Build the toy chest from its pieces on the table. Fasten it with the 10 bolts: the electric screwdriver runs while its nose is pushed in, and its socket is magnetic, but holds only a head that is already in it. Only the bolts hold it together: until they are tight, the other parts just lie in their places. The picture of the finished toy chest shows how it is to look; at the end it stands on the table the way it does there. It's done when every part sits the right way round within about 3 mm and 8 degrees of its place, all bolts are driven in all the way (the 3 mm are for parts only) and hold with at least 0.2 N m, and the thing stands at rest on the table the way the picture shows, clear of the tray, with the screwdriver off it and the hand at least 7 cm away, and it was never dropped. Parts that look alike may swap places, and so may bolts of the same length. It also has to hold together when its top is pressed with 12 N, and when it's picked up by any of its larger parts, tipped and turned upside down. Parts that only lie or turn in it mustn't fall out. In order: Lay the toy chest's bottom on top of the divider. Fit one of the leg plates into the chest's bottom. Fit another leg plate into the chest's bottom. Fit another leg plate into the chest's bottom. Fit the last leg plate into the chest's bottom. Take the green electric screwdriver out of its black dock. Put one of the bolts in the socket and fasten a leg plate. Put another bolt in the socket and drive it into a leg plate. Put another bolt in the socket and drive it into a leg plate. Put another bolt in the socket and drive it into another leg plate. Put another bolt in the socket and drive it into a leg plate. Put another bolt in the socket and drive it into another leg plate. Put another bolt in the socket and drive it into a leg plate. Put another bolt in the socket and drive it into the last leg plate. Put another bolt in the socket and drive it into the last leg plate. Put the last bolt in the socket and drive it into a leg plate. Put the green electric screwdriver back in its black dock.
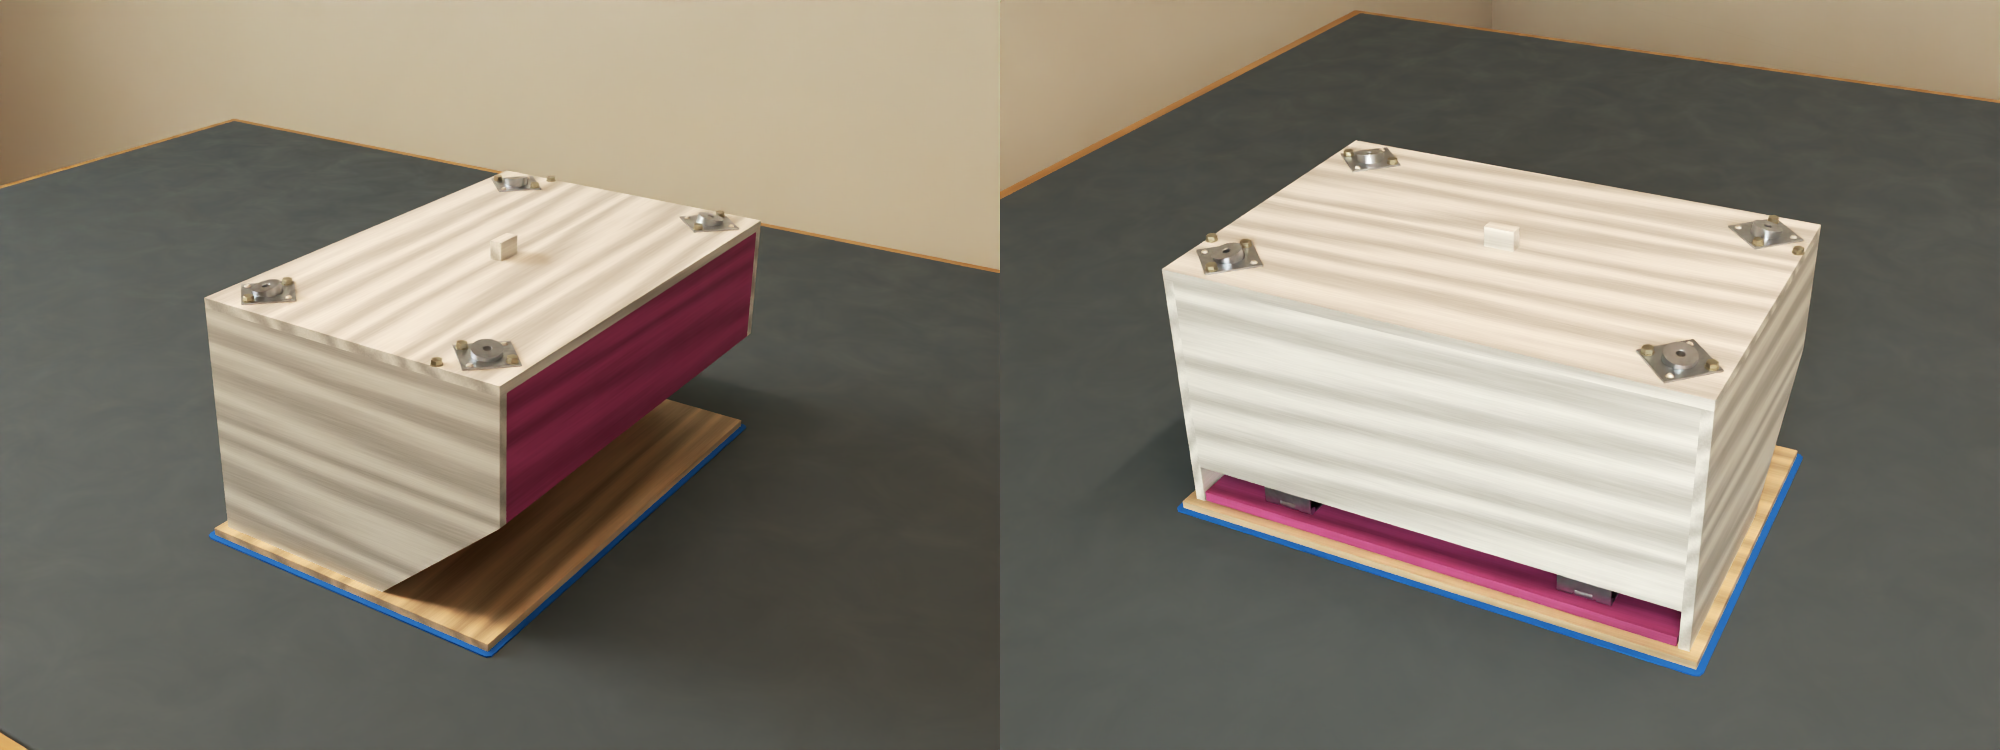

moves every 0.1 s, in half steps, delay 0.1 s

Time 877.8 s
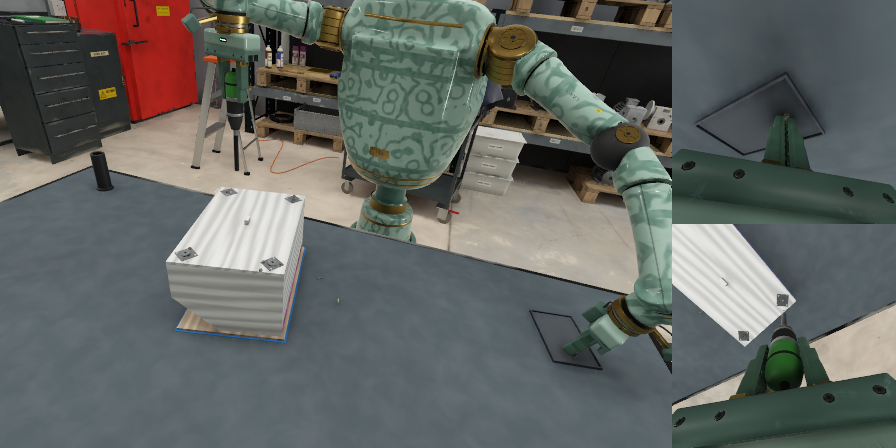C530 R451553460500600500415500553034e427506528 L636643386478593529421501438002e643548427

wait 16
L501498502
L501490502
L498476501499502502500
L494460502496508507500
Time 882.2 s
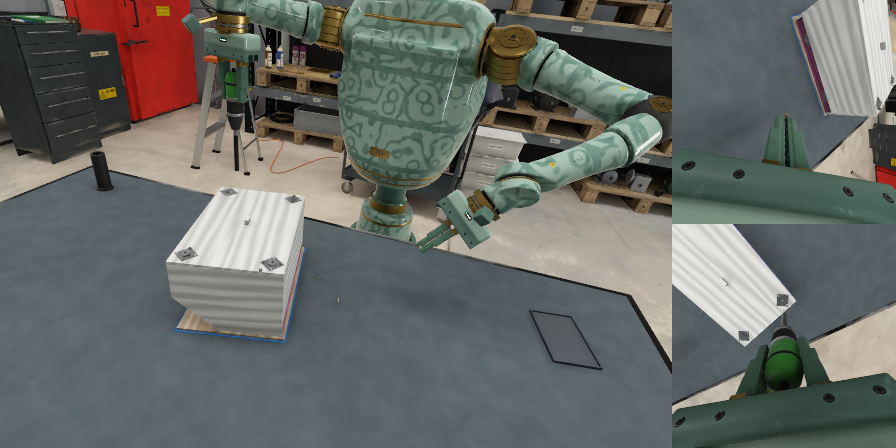C530 R451553460500600500415500553034e427506528 L552607416431573502447448567002e652538430

L423488530469520514500
L423490530468518512500
L423492528468518512500
L421492528466518512500
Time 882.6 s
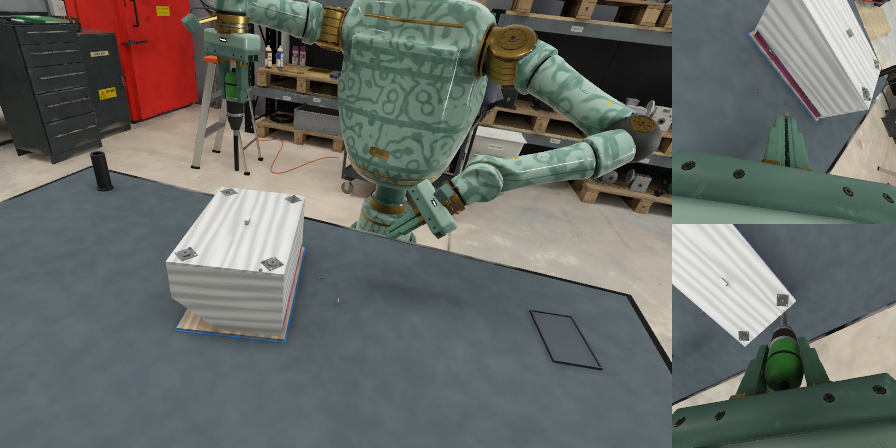C530 R451553460500600500415500553034e427506528 L533605422424565496464464586002e643548428

L423492528466518511500
L422492526466516511500
L424494525466514511500
L425494523467514508500
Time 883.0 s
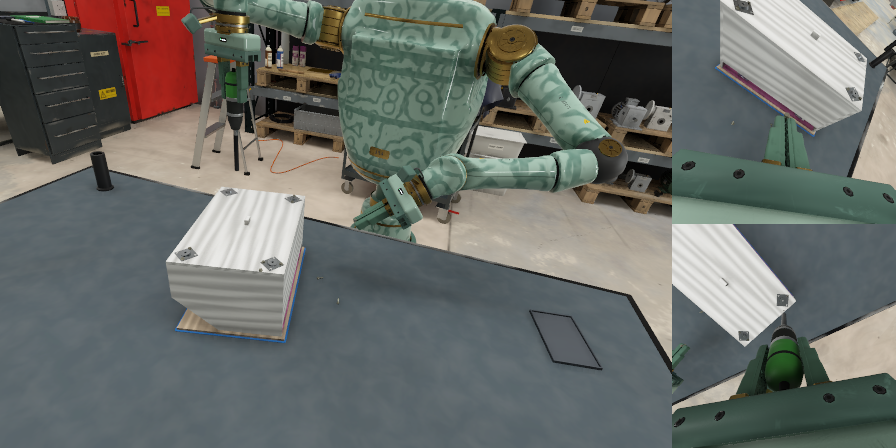C530 R451553460500600500415500553034e427506528 L518604427419558491476481595002e632560428

L437496519471512507500
L454496514478508505500
L473498508487504504500
L489498504
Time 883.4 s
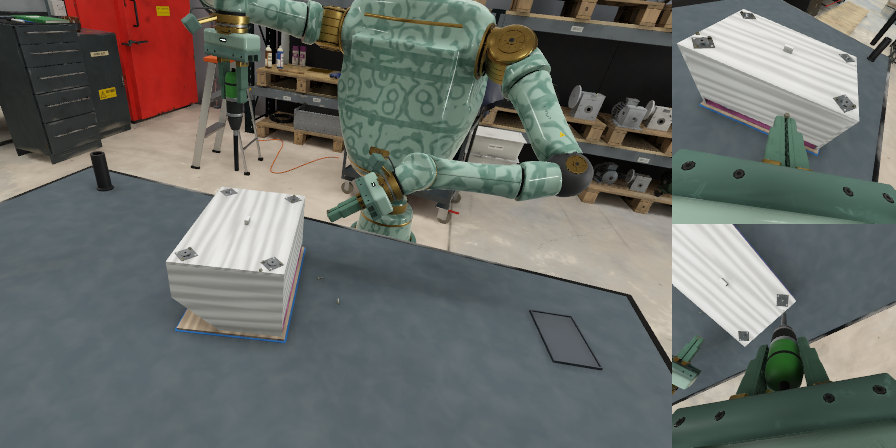C530 R450553460500600500415500553034e427506528 L505603431416552487484499599002e623566429

hold
hold
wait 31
R508494498500498500500
R519492492500494500500
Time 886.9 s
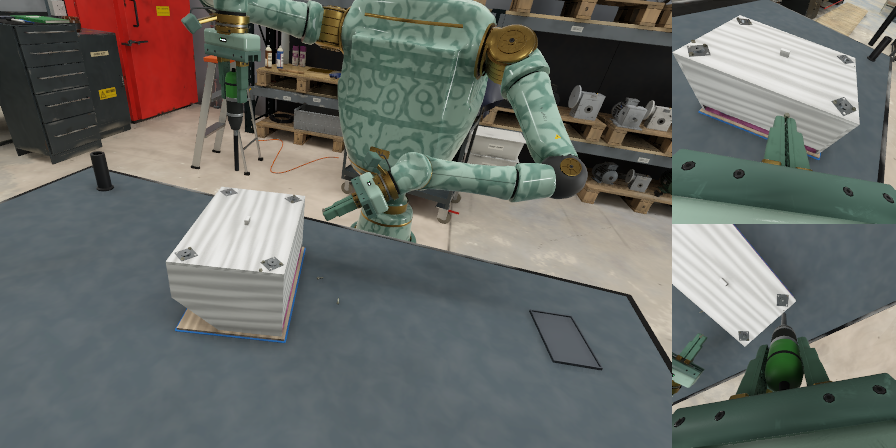C530 R451553460500600500415500553034e427506527 L505603431415551486484500599002e622566429

R538488480500484500500
R557486468500476500500e518500450
R575484458500468500500 Le500500500
R587482450500464500500
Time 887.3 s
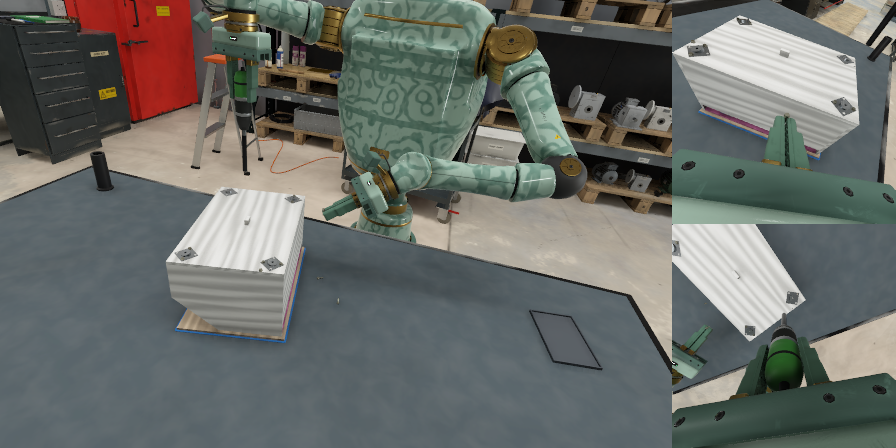C530 R460551455500600501409500541034e431505518 L505603431415552486484500599002e622567429

R595480448499460498500
R598488451499460498500
R595490448498460501500e556504424
R594494446498460501500 Le500500500
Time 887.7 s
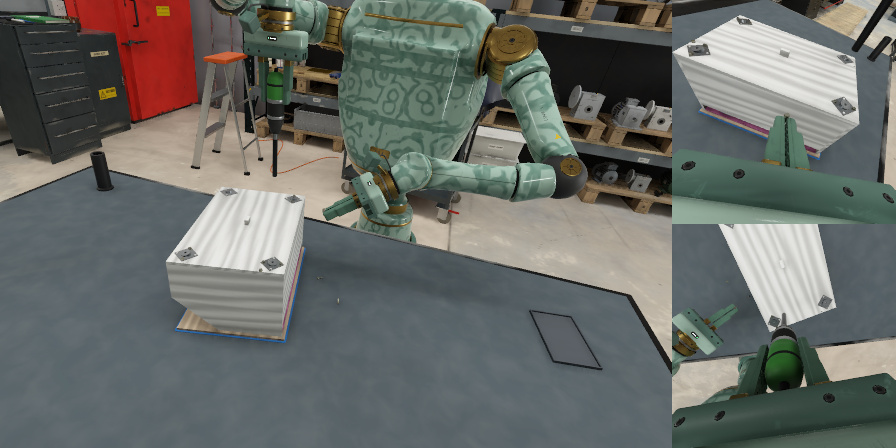C530 R482548443500600501400500510034e442503501 L505603431415551486484500599002e622567429

R593504449500462500500
R590506452499462498500 L501496502498502501500
R572526463499468498500e556536449
R548534473498474501500 L500500500500500500500
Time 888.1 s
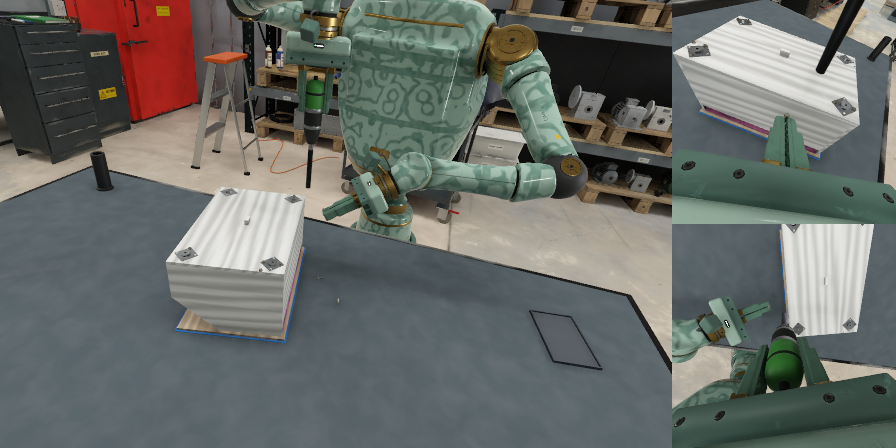C530 R500550432500600501401500483034e456507488 L505603431415551487485501599002e622566429

R523532487498484501500
R508520498
R501510502
R501506502
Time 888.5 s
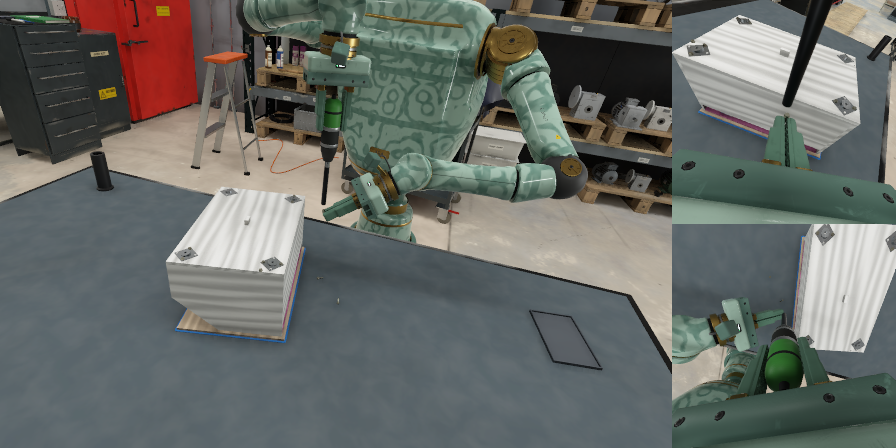C530 R503556431500600501403500476034e459511485 L505603431415551487485500599002e622566429

L500498500
R501500502
hold
hold
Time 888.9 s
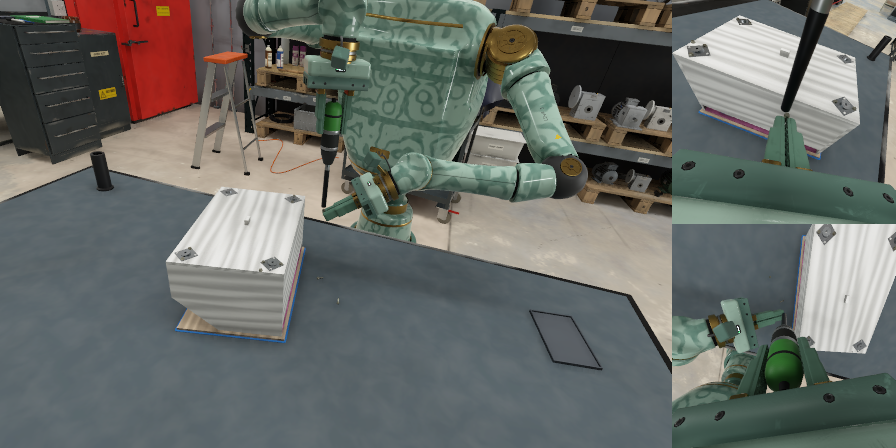C530 R503556431500600501403500476034e458512486 L505603431415551487485500599002e622566429

hold
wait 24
R501498504
R502500506
R502502506
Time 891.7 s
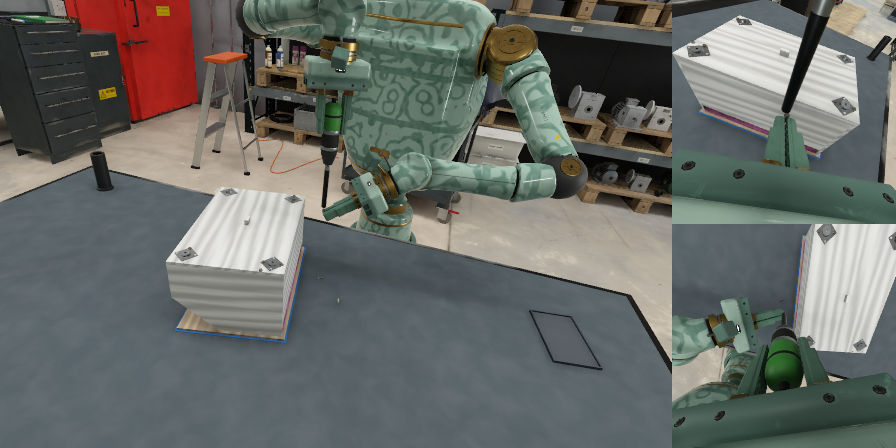C530 R503557431500600501403500476034e458512486 L505603431415551487485500599002e622566429

R501504504
R501504502
R501502502500498500500
R502502501500496500500
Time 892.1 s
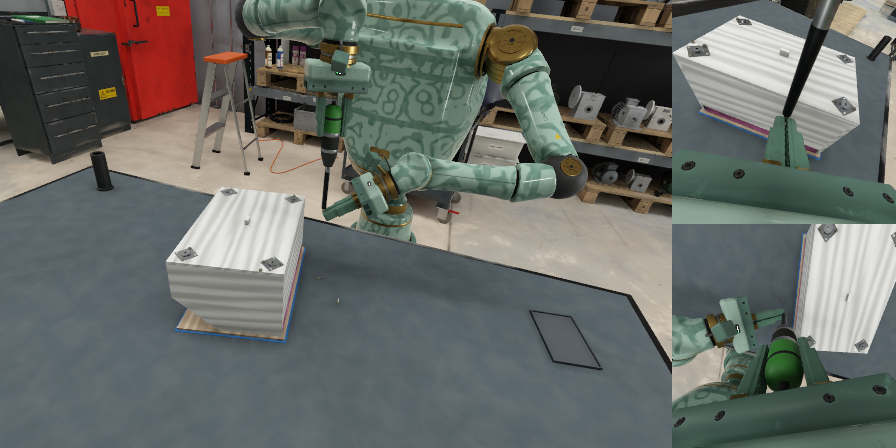C530 R503558431500600501403500476034e458513486 L505603431415551487485500599002e622566429

R502502501500494500500
R501500502500492500500
R501498502499490498500
R501500502500492500500
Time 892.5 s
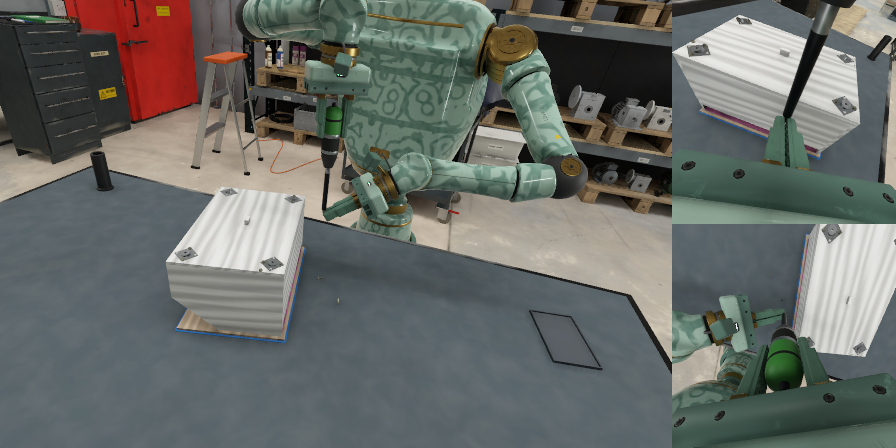C530 R503559431500600501405500470034e458514486 L505603431415551487485500599002e622566429

R502500501500492500500
R502500501500492500500
R501498502499492498500
R501498502499492498500
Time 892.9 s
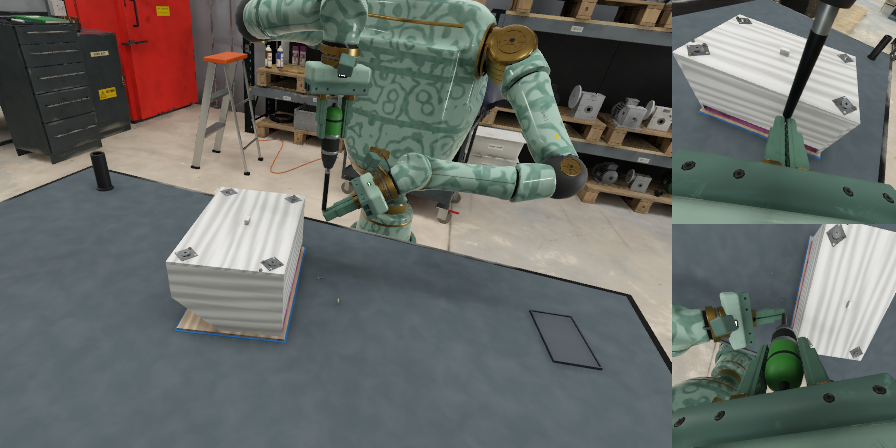C530 R503559431499600501406500465034e458514486 L505603431415552487485500599002e622566429

R501498502500492500500 L501496502
R501500502500494500500
R500498500
hold
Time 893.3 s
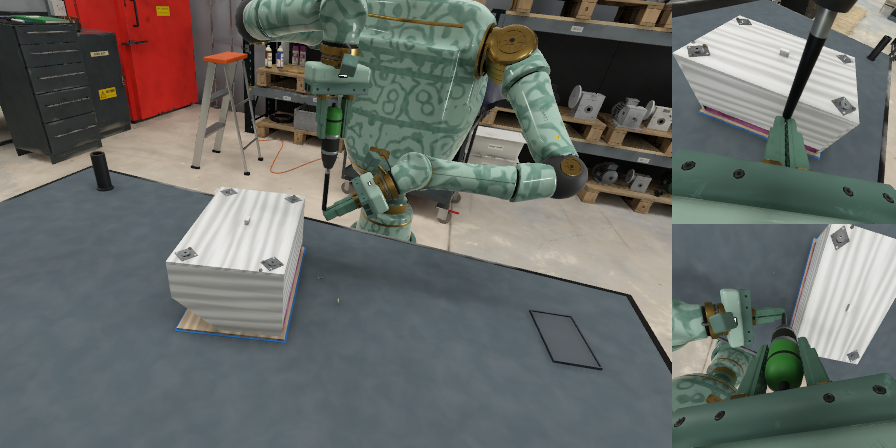C530 R503559431500600501408500461034e458515486 L505603431415551487485500599002e622566429

hold
hold
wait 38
L500500500500500500514
L500500500500500500507
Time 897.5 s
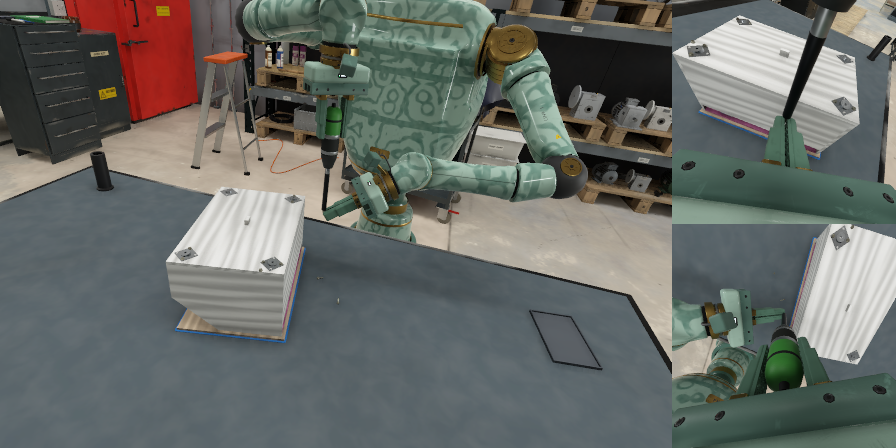C530 R503559431499600501408500461034e458515486 L505603430415551487485500599016e622566429

hold
hold
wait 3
R501490502 L507498502
R501480502 L516500504500500500504
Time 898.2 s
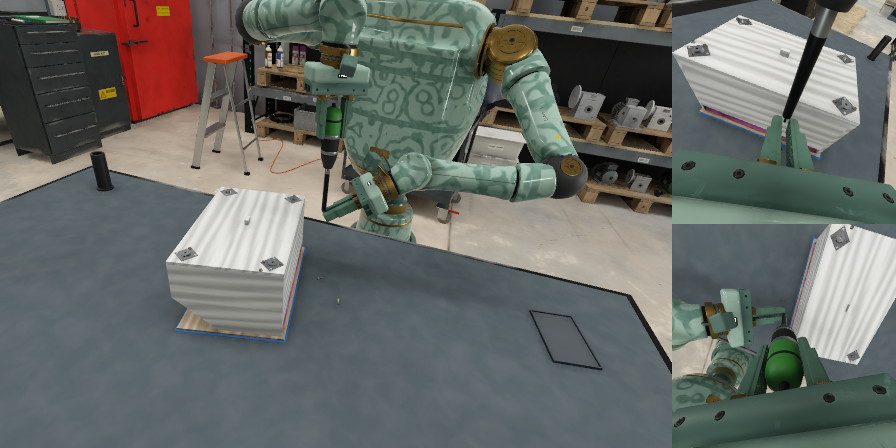C530 R503559431500600501408500461034e458514486 L505603430415551487485500599008e623566429

R493468504 L522502504499500498500
R481458512 L520506504501498496500
R455456524 L512518505505496488500
R430462538e446484544 L502536501509492481500
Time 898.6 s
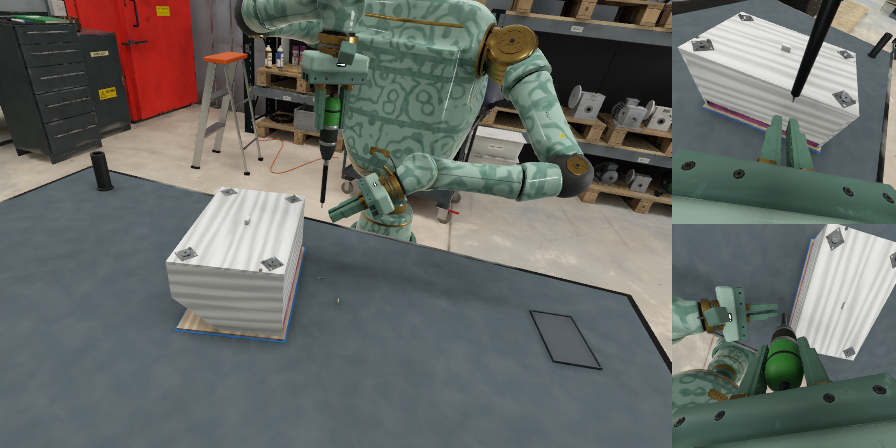C530 R500552433499600501408500461034e454509489 L509604431417554486484500599008e625565429

R414472547 L494548500513490473500
R409482551 L492552500513488469500
R405492552 L496552501511486467500
R406498554 L500552500512486469500
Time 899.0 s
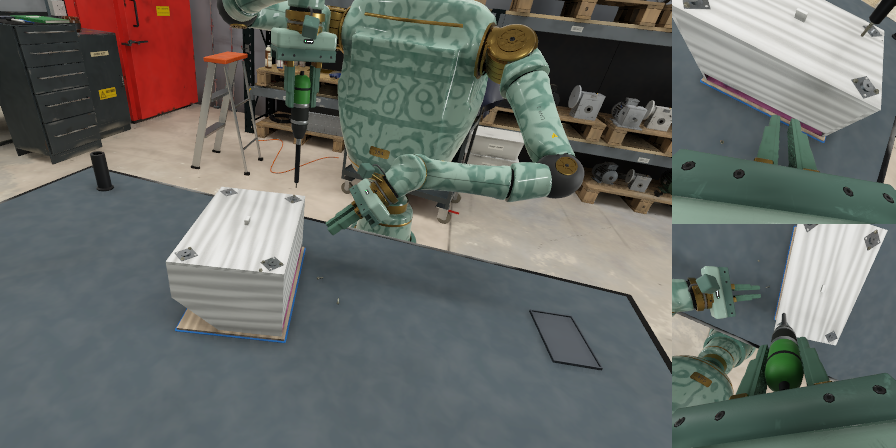C530 R482547442500600500408500461034e441508502 L508614431430570486476495597012e616566428

R405506552e446520571 L502552499512486469500
R407512551 L502550499511486467500
R410520548 L502552501509484468500
R416526547 L502550501509484468500
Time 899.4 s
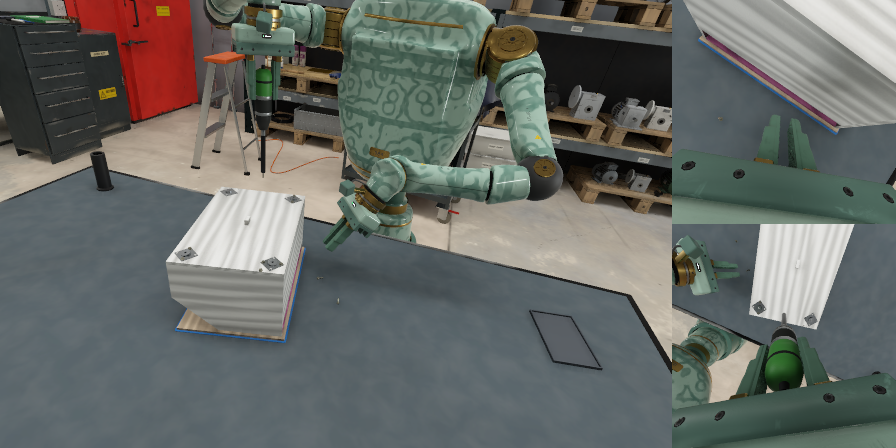C530 R462549453500600500408500461034e430512517 L508625431449585486464494593012e605568428

R436536536 L505550503509484468500
R459540523 L507548502507484469500
R481532512500500500500 L506538500504486474500
R495520506 L506524500502490480500
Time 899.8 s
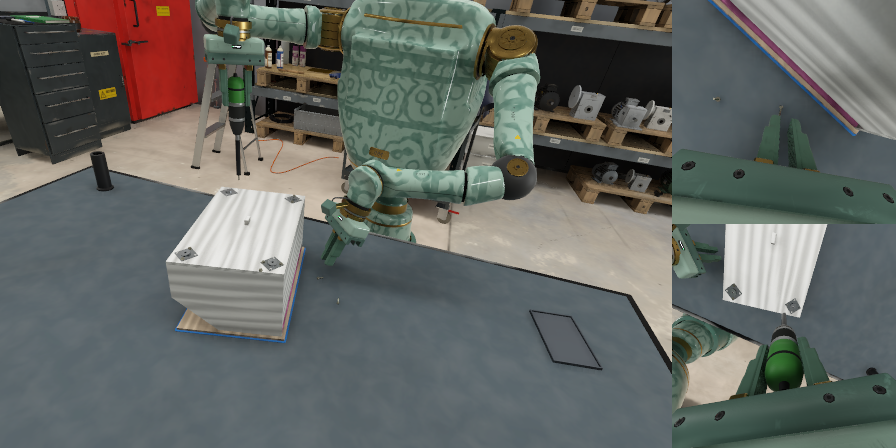C530 R450557460500600501408500461034e427519525 L509636431472595486453499588012e594570430

R501510502 L504512501501494489500
R502506501 L502508501
hold
R502500501 L501502502
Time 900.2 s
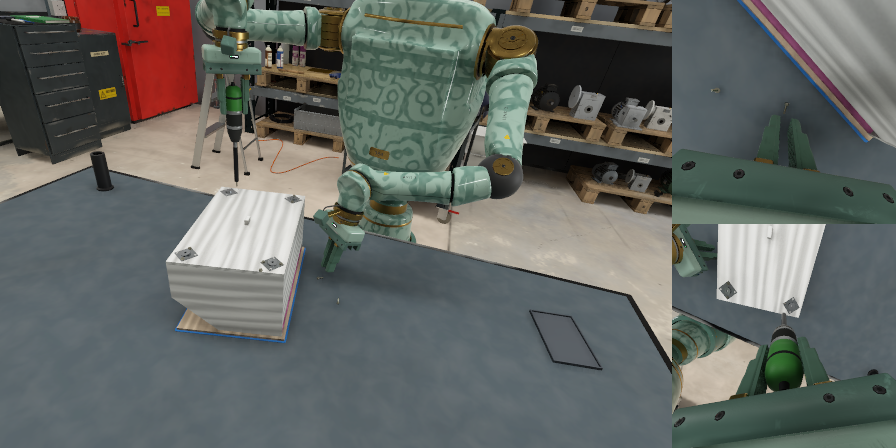C530 R450560460500600500408500461034e426520526 L510639431479597486449501586012e591570430

L501502502
R502498501
hold
hold
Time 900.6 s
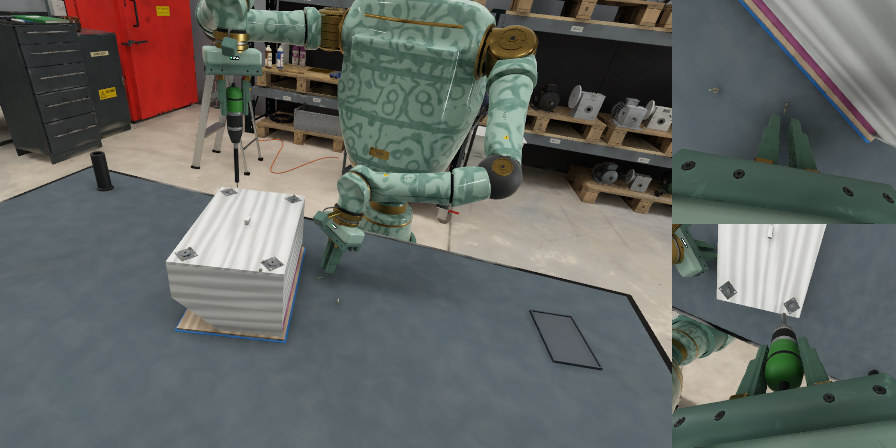C530 R450560460500600500408500461034e426521526 L510640431479597486449501586012e591570431

hold
hold
hold
hold
hold
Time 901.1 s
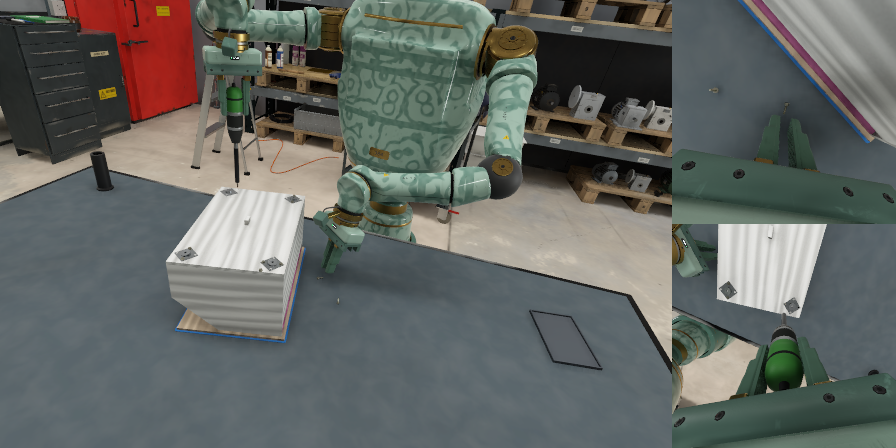C530 R450560460500600500408500461034e426520526 L510640431479597486449501586012e591570431

hold
hold
hold
hold
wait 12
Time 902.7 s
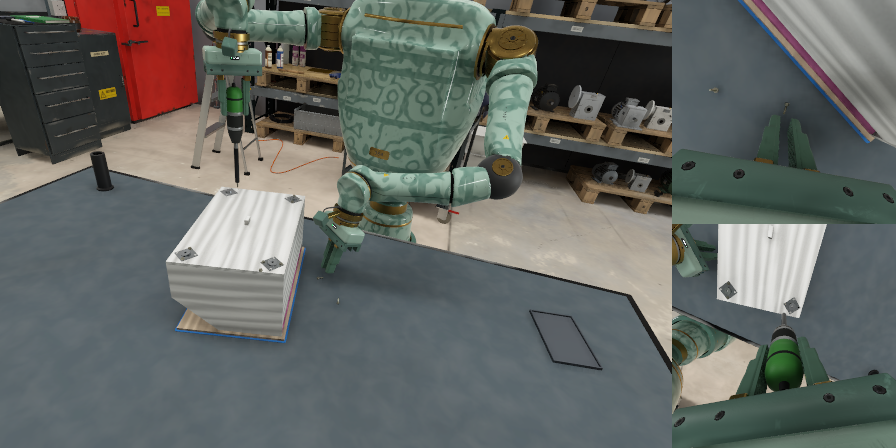C530 R450560460500600500408500461034e426520526 L510640431479597486449501586012e591570431

hold
hold
hold
hold
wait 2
